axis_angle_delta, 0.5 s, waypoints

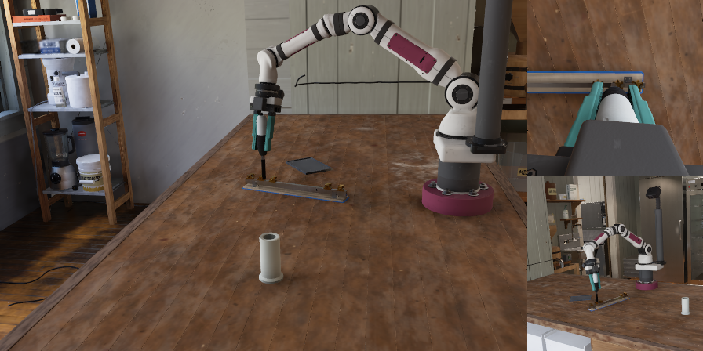R 520 -70 129, 10 23 -97, 93 -36 0, 30. Camera 206 1356 516, 20 -93 -31, -98 -20 -4

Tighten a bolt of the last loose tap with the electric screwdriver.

position: 0.0 -0.1 0.4; rotation: 0.04 0.10 -0.99 2.8; gripper: 0.0
